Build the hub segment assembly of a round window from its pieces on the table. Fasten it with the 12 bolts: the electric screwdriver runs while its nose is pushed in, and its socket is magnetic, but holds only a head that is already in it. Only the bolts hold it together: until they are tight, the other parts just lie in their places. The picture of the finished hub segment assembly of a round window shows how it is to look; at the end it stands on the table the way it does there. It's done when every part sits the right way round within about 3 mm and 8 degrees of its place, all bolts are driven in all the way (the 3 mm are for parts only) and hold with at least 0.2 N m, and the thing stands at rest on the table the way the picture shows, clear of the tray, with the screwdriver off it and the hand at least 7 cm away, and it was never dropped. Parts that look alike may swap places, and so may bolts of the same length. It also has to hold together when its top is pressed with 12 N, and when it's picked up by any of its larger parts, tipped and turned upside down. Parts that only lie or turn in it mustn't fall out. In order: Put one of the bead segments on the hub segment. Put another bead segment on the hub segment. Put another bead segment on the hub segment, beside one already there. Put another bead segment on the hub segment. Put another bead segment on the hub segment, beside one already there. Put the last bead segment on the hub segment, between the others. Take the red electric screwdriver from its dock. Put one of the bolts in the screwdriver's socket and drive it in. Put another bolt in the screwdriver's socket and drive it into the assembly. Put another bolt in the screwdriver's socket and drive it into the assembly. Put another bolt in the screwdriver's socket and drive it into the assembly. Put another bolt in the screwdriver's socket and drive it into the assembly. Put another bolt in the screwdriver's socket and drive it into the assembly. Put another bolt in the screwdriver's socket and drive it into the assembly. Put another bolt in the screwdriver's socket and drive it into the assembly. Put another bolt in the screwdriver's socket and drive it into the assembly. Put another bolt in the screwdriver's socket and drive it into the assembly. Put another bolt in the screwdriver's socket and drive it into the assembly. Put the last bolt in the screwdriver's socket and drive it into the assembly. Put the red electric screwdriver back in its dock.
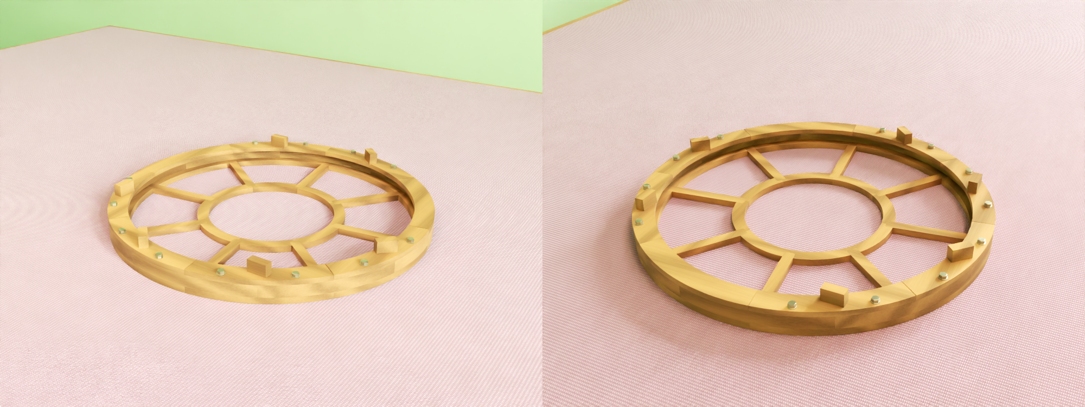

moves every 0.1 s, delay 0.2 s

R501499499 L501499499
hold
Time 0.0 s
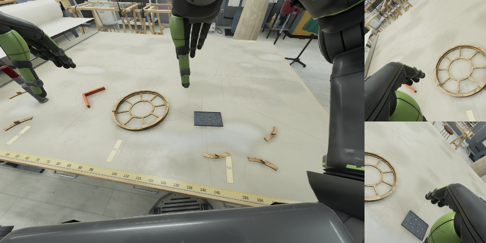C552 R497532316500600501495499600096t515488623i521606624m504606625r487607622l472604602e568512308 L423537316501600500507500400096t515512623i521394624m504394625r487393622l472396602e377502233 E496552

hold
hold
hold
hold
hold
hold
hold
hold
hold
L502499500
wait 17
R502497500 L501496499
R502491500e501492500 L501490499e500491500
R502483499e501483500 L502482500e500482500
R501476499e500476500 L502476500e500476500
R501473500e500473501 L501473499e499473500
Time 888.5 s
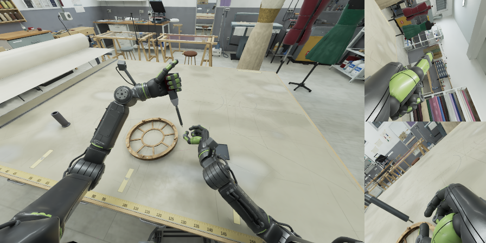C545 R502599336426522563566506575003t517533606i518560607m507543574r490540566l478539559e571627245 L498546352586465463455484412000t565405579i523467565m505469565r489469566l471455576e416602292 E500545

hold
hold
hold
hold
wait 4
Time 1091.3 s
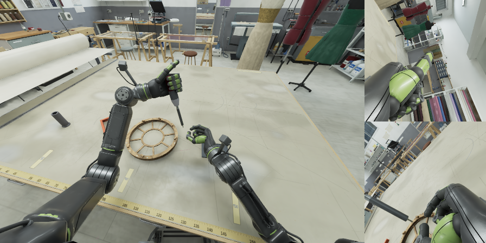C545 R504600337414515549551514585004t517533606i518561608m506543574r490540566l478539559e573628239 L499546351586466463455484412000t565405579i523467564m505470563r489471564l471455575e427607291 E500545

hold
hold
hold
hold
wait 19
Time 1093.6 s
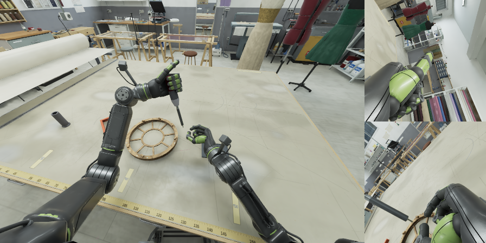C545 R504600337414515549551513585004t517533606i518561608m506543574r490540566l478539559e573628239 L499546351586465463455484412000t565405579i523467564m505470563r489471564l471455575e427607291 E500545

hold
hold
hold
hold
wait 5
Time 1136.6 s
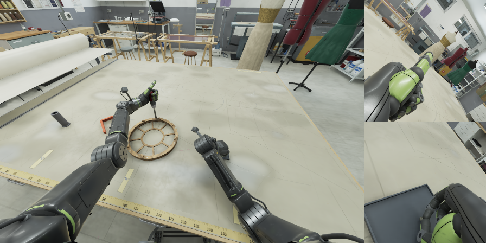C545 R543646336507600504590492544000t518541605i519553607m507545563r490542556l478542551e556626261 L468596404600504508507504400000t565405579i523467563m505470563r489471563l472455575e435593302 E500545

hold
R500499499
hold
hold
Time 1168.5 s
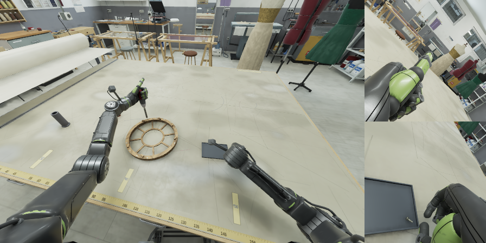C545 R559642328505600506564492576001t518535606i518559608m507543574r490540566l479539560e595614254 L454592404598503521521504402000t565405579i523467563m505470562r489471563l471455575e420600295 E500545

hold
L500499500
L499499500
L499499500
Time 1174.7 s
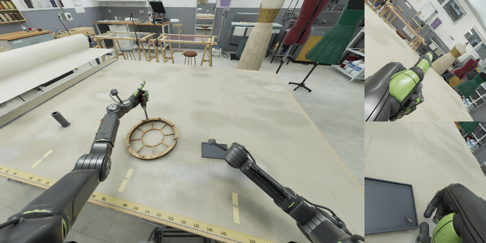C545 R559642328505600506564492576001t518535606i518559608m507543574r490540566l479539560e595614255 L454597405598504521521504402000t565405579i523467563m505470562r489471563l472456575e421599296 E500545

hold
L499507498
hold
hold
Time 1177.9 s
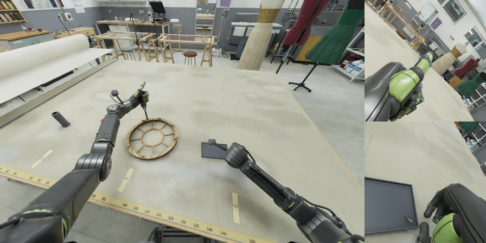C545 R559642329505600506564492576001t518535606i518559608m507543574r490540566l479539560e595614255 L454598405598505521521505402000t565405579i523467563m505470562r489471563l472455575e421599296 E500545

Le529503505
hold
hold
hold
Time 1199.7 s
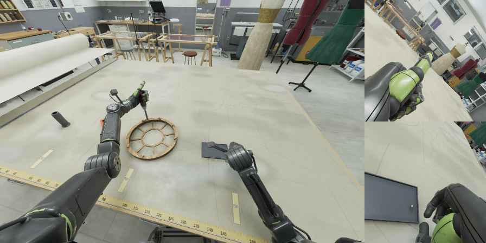C545 R555636326503600506543493590001t518535607i518559608m506544574r490540566l479539560e580625243 L454596404598504521521504402000t565405579i523467563m505470562r489471563l472455575e429600297 E500545

R501498506499470501500
R501499506500470501500
R501500506500469501500
R501499507500469500500
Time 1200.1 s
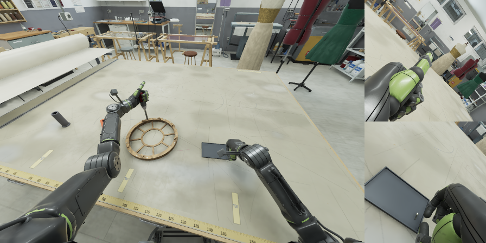C545 R555635328500600506503494600001t518535607i518559608m506544574r490540566l479539560e592619242 L454596404598504521521504402000t565405579i523467563m505470562r489471563l472455575e429600297 E500545

R501500508499469500500
R501501507499469500500
R501501507500470501500
R500502507500470500500
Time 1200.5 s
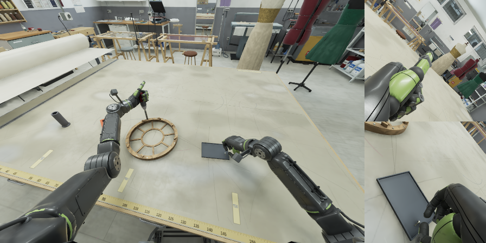C545 R555636332498600504456496590001t518535607i518559608m506544574r490540566l479539560e604609245 L454596404598504521521504402000t565405579i523467563m505470562r489471563l472455575e428600297 E500545

R500503507500469500500
R500505506499469500500e495496523
R501506506499469500500
R500507506500469500500
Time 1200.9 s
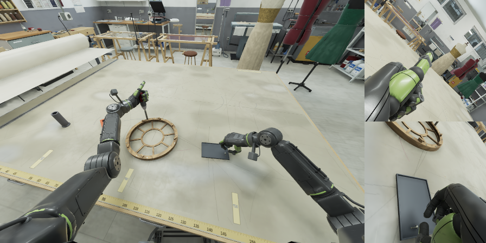C545 R556637335497600502421496561001t518535607i518559608m506544574r490540566l479539560e608602253 L454596404598504521521504402000t565405579i523467563m505470562r489471563l472455575e428600297 E500545

R500507507501470499500
R500506506500473499500
R500504504500480499500
R500502502500488500500
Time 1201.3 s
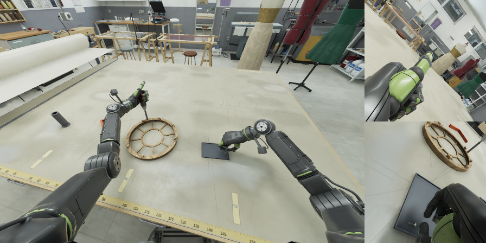C545 R556641338497600500402497519001t518535607i518559608m506544574r490540566l479539560e604601264 L454597404598504521521504402000t565405579i523467563m505470562r489471563l472455575e428600297 E500545

R500500500500495500500
hold
hold
hold
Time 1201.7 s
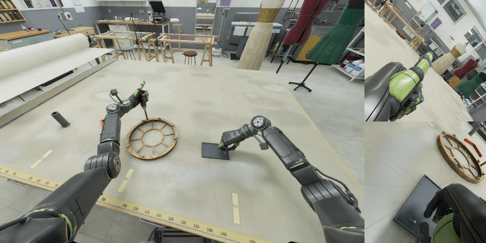C545 R556642339497600500400497503001t518535607i518559608m506544574r490540566l479539560e601600270 L454597404598504521521504402000t565405579i523467563m505470562r489471563l472455575e428600297 E500545

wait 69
Rt500502500i500497500
R498502494500502494500t500501499i500498499
R497506488500505488500t500503498i501496498m500500498r500501498l500500498
R497510489500505490500t500506497i501494497m500500497r500500497
R498512493i501494497m500500497r500500497l501500497
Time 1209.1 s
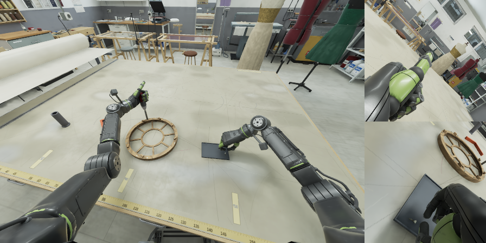C545 R556643337503600499400503505000t518536606i518557608m506543574r490540566l479539560e602600269 L454597404598504521521504402000t565405579i523467563m505470562r489471563l472455575e428600297 E500545

R500511497m500500497r500500497l501501497
R500507499t499498502i499503502m500500503r500500502l500500502
R499503500501497500500t500497502m500500502r500500502l500500502
R499500501501493501500
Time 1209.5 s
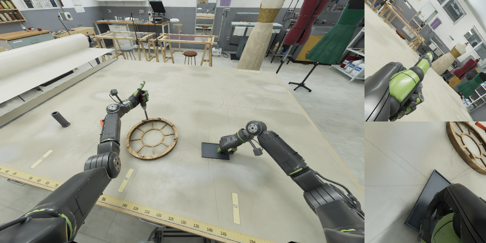C545 R556648335510600499401510509000t518541604i519553605m506543571r490540562l479539557e602602267 L454597404598504521521504402000t565405579i523467563m505470562r489471563l472455575e428600297 E500545

R499499502500492501500m500500501r500500502l500500501
R499499503500491501500i500501501
R497500504500488501500
R495500504500485501500i500501501
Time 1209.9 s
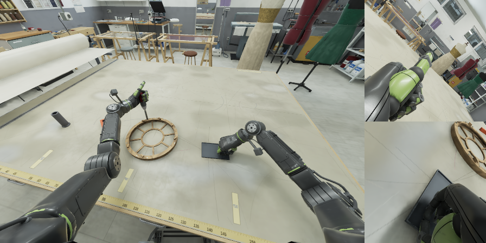C545 R556649336508600500400508501000t518538606i519555607m506543573r490540565l479539559e600602269 L454597404598504521521504402000t565405579i523467563m505470562r489471563l472455575e428600297 E500545

R495500506500483501500
R495500507499483502500i499502501
R494499506499483502500
R494499506500483501500
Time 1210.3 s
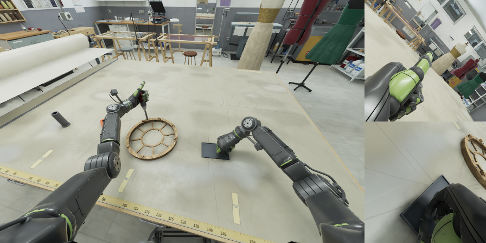C545 R554649338506600502402507479000t518538606i519555607m506543574r490540566l479539559e596601276 L454597404598504521521504402000t565405579i523467563m505470562r489471563l472455575e428600297 E500545

R495499506500483501500i499502501
R495499506499484501500i499502501
R496496503499489501500i499502502
R499493499t500496500i499505501
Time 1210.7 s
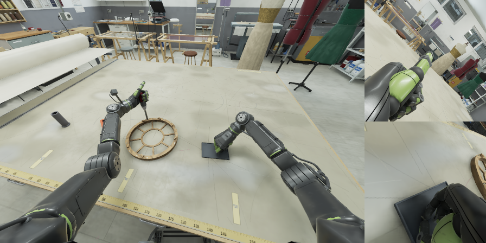C545 R552649341503600502411504454000t518538606i519556607m506543574r490540566l479539559e590598284 L454597404598504521521504402000t565405579i523467563m505470562r489471563l472455575e429600297 E500545

R501488498500503500500i500503500
R501485499500509500500i500502499
R501487500500517501500i500500499
R501492500500526501500
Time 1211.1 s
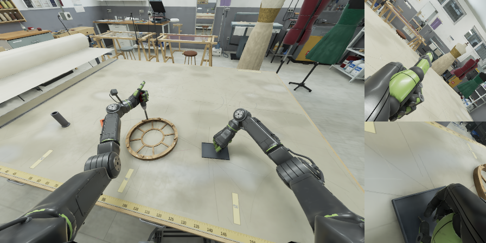C545 R551646342502600501415502447002t518535606i518560609m506543574r490540566l479539559e589597286 L454597404598504521521504402000t565405579i523467563m505470562r489471563l472455575e429600296 E500545

R501494499500530501500
R501495499500531501500
R501495498500531501500
R500495498500531501500
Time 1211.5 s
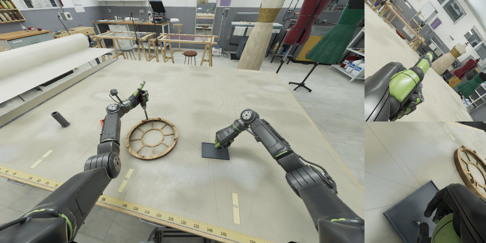C545 R551642342501600501402501480003t518534606i518560608m506543574r490540566l479539559e594599279 L454597404598504521521504402000t565405579i523467563m505470562r489471563l472455575e428600297 E500545

R500494498500531501500
R501494498501531501500
R501495499501531501500
R501495498501531502500
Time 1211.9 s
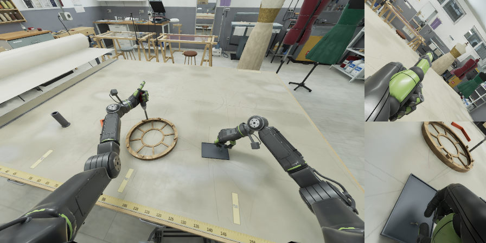C545 R552640341500600500404500527003t518534606i518560608m506543574r490540566l479539559e600602269 L454597404598504521521504402000t565405579i523467563m505470562r489471563l472455575e428600297 E500545

R501495498501531501500
R500495498500531501500
R500495498500531501500
R501495498501531501500
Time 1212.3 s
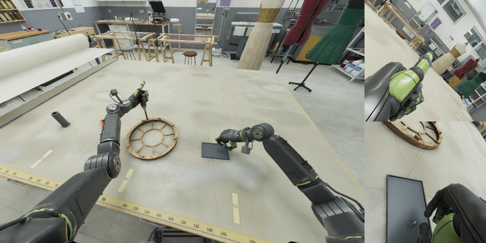C545 R553638341499600502427498568003t518534606i518560608m506543574r490540566l479539559e604604259 L454597404598504521521504402000t565405579i523467563m505470562r489471563l472455575e428600297 E500545

R501498498501531500500
R501501497501531500500
R501503497501531500500
R501505497501531499500
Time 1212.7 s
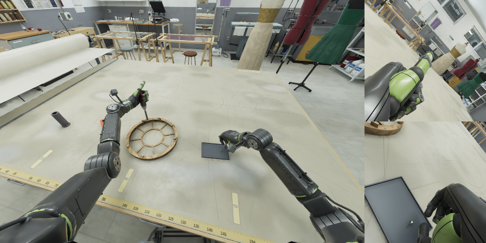C545 R553637341499600504467496594003t518534606i518560608m506543574r490540566l479539559e601609254 L454597404598504521521504402000t565405579i523467563m505470562r489471563l472455575e428600297 E500545

R501505497501531499500
R501505497501531499500
R501506497500531499500
R501506497500530499500
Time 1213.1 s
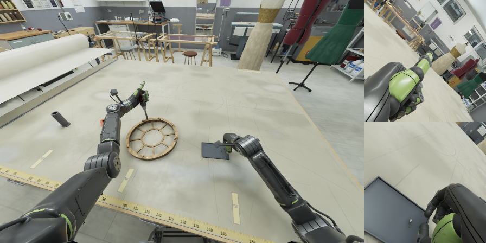C545 R554639340501600506520494598003t518534606i518560608m506543574r490540566l479539559e587620252 L454597404598504521521504402000t565405579i523467563m505470562r489471563l472455575e429600297 E500545

R500504498501525499500
R499503498500519499500
R499502499499511499500
hold
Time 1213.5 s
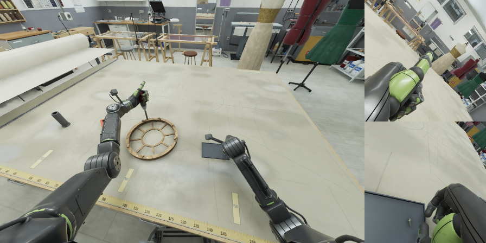C545 R555642339504600507558492581003t518534606i518560608m506543574r490540566l479539559e575624254 L454597404598504521521504402000t565405579i523467563m505470562r489471563l472455575e429600297 E500545

hold
R500499499500500500500
hold
R500499499
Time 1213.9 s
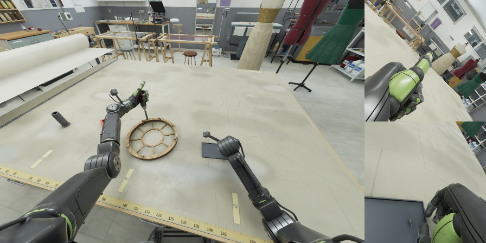C545 R555642339505600505563493578003t518534606i518560608m506543574r490540566l479539559e574624255 L454597404598504521521504402000t565405579i523467563m505470562r489471563l472455575e429600297 E500545

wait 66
R500500499500501500500
R499503500501505500500
R496506500501510500500
R494510501500515500500
R493511503500517500500
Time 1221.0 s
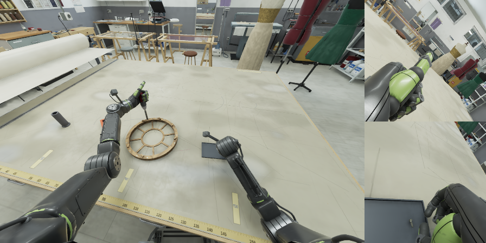C545 R554644339505600506569492572003t518534606i518560608m506543574r490540566l479539559e571625255 L454597404598504521521504402000t565405579i523467563m505470562r489471563l472455575e429600297 E500545

R494508502501513500500
R498505500501507499500
R500504499
R500503499
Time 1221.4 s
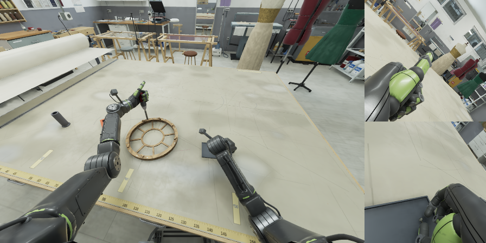C545 R552648340506600505581492558003t518534606i518560608m506543574r490540566l479539559e564626258 L454597404598504521521504402000t565405579i523467563m505470562r489471563l472455575e429600297 E500545

R500503499
R500502499
R501503499
R501503499
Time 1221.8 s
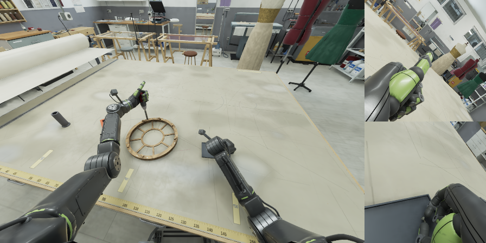C545 R552649340507600506581491558003t518534606i518560608m506543574r490540566l479539559e563626257 L454597404598504521521504402000t565405579i523467563m505470562r489471563l472455575e429600297 E500545

R501503499
Rt500501501i500499500
Rt500502500i500497499r500500499
Rt501504499i501495498m500500497r500500497l500500498
Rt501505498i501494497l501500497
Rt501505499m500500497r500500497
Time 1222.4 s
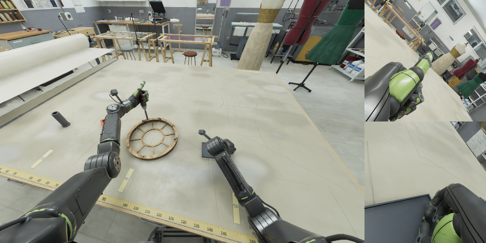C545 R552649340507600506581491558001t517535605i518559607m506543574r490540566l479539559e563626257 L454597404598504521521504402000t565405579i523467563m505470562r489471563l472455575e429600297 E500545

Rm500500497r500500497l501501497
Ri500498500m500500497r500500497
R500500499t500502500m500500497r500500497l500500498
R500499499t500502500i501497500m500500497r500500497l500500498
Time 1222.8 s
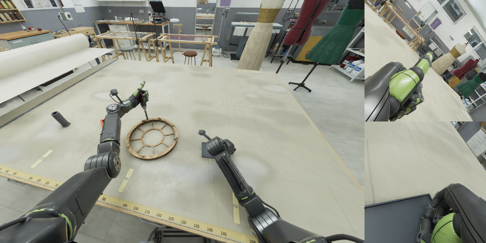C545 R552650340507600506581491558000t518540603i519555605m506543570r490540562l479539556e563626257 L454597404598504521521504402000t565405579i523467563m505470562r489471563l472455575e429600297 E500545

R500498499t500503500i501496499m500500497l500500498
Rm500500497r500501498l500501498
R500498500t500504499i500496498r500501498l500501498
R500497499i500495498m500501498
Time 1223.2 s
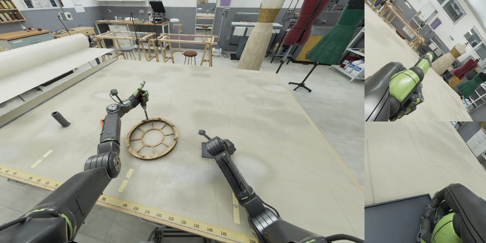C545 R552650340507600505581491558000t518540604i520554606m507543566r490540559l479540553e563626257 L454597404598504521521504402000t565405579i523467563m505470562r489471563l472455575e429600297 E500545

R501497499r499501499l500501499
R501497499t500503499i500497498r499502500
R500493499t500504498i501496498m500501500
R500488499t501505498i501495498
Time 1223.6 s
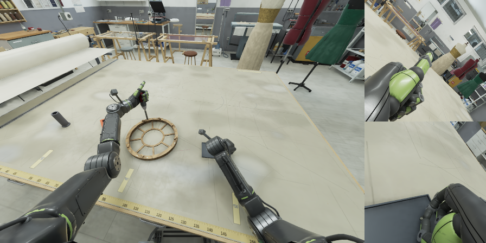C545 R553649340507600505581491558000t518541605i519553607m507544563r490541557l479541551e563626257 L454597404598504521521504402000t565405579i523467563m505470562r489471563l472455575e429600297 E500545

R500487500r500501499
R500488500i501495497
Rt501506497i501494497m500500499
R501497499
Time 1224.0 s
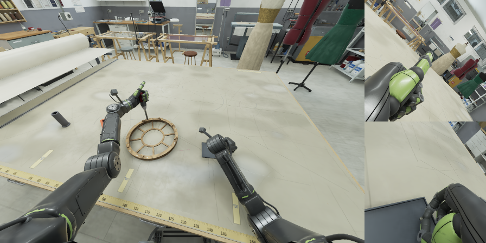C545 R553645340507600505581491558000t518541605i519553607m507545563r490543557l478542551e563626259 L454597404598504521521504402000t565405579i523467563m505470562r489471563l472455575e429600297 E500545

hold
hold
hold
hold
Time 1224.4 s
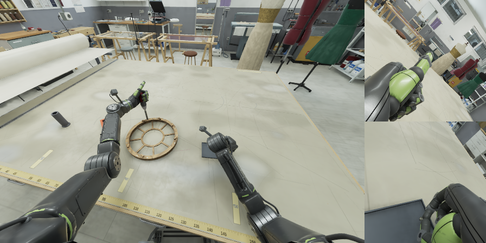C545 R553643340507600505581491558000t518541606i519553607m507545562r490543556l478542551e563626259 L454597404598504521521504402000t565405579i523467563m505470562r489471563l472455575e429600297 E500545

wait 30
R498496499501499502500 L500502492504500500500
R494492498504498505500e503501497 L500502480511500500500
R489486496507496509500 L500502471515500500500
R485480494510493513500 L500503469517501500500
R484477494512492516500 L501504470517501500500
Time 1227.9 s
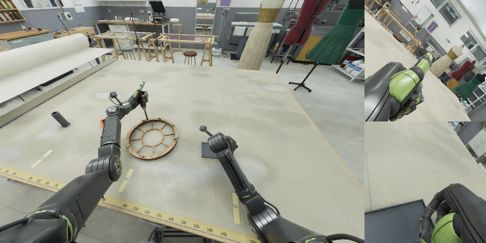C545 R551642339503600508581493559000t518541606i519553607m507545562r490543556l478542551e564626258 L454596401598503521521512403000t565405579i523467563m505470562r489471563l472455575e430604294 E500545

R483476495512492517500 L501506470517500499500
R482478496511493517500e507502486 L500508471517500499500
R481480496511493517500 L500509472517501500500
R481483496510492518500e506502483 L500504477513501500500
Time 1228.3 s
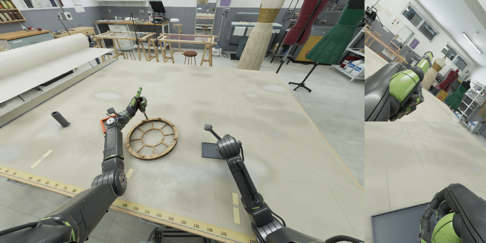C545 R542631338476594525573501568000t518541606i519553607m507545562r490543556l478542551e565628250 L454598386598496521521539410000t565405579i523467563m505470562r489471563l471455575e435614283 E500545

R479486495510492519500e509501482 L500493484
R478489495509492518500 L503481488500502499500e500507490
R476491496508492518500 L508472486498504498500e492508488
R475493496508492519500 L513468485495507497500e482506487
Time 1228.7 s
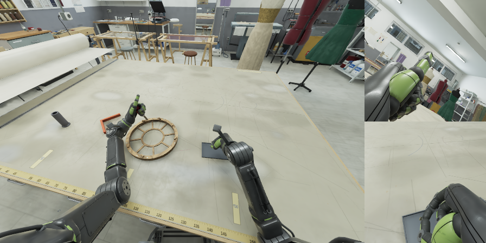C545 R534625337452581534565507575000t518541606i519553607m507545562r490543556l478542551e568628244 L454599379598492520521552417000t565405579i523467563m505470562r489471563l471455575e437617280 E500545

R474497496507492520500 L520466486491511495500e473501491
R473499496506492520500 L525466487488514494500e470497496
R472499496505492520500 L527467488487515494500e477494502
R473499496504492520500 L528467488487514495500
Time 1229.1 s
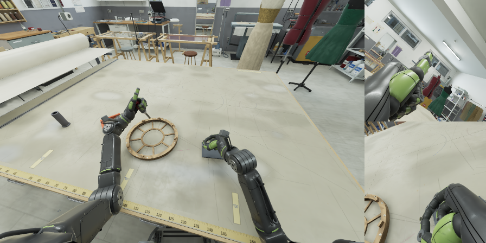C545 R522621336427559535552515584000t518541606i519553607m507545562r490543556l478542551e567629236 L459586373599488510514544411000t565405579i523467563m505470562r489471563l471455575e430619275 E500545

R474499497504492520500 L530468488487514496500
R477499497503493518500 L531469487487514496500
R483500497501495514500 L531470486487514497500
R489500497500497509500 L532470486487514498500
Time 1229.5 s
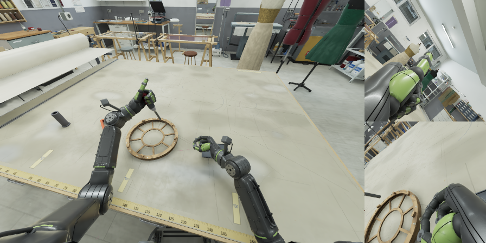C545 R509620335409532528536522591000t518541606i519553607m507545562r490543556l478542551e566630232 L472572367598480491496523403000t565405579i523467563m505470562r489471563l471455575e423617277 E500545

R495499498 L533469486486515498500
L532470485486515499500e496484518
L531471484486514500500
L527474486488512501500
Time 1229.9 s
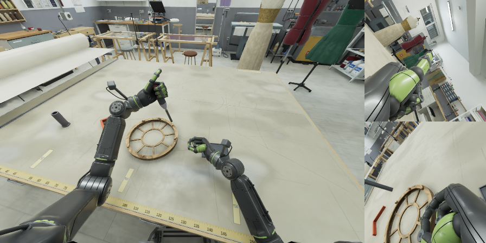C545 R503620334404518523528526593000t518541606i519553607m507545562r490543556l478542551e566629231 L488557359592471473472501404000t565405579i523467563m505470562r489471563l471455575e421610286 E500545

L521479488491510501500
L513487492494506501500
hold
L500497499
